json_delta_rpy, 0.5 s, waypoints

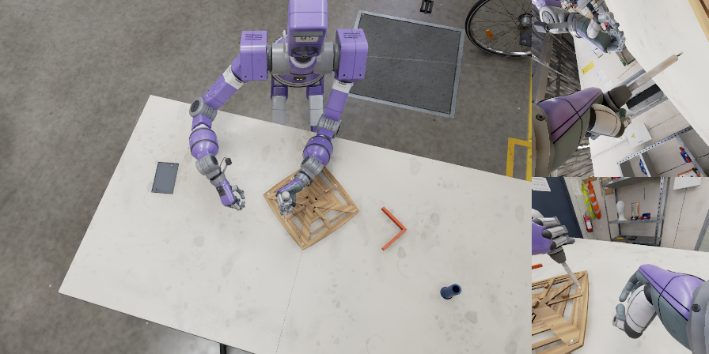R 577 -235 87, -2 62 -78, 100 3 0, 0, tips 18 36 106, 18 58 108, 6 43 74, -10 40 66. L 678 -64 202, 100 4 0, -4 100 -7, 0, tips 35 -64 102, 20 -39 67, 6 -38 66, -10 -35 60. Base. Camera 1170 -88 1689, -40 -4 -92, -1 100 -3

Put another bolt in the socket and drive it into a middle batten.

{"right": {"position": {"x": 4.0, "y": -5.9, "z": -4.6}, "rotation": {"roll": -3.5, "pitch": 0.2, "yaw": -1.9}, "thumb": {"thumb_x": 0.1, "thumb_y": 1.0, "thumb_z": 1.0}, "index": {"index_x": -0.2, "index_y": -0.3, "index_z": -0.1}, "middle": {"middle_x": -0.1, "middle_y": 0.2, "middle_z": 0.4}, "ring": {"ring_x": 0.0, "ring_y": -0.2, "ring_z": -0.1}}, "left": {"position": {"x": 13.7, "y": 2.9, "z": -32.7}, "rotation": {"roll": 6.2, "pitch": 2.9, "yaw": 2.8}, "thumb": {"thumb_x": -0.9, "thumb_y": 0.0, "thumb_z": 0.1}, "index": {"index_x": 0.4, "index_y": -7.8, "index_z": -8.3}, "middle": {"middle_x": 0.3, "middle_y": -8.0, "middle_z": -6.9}, "ring": {"ring_x": -0.1, "ring_y": -7.5, "ring_z": -6.7}}, "base": {"forward": 0.1, "left": 0.1, "turn_left": 0.0}}
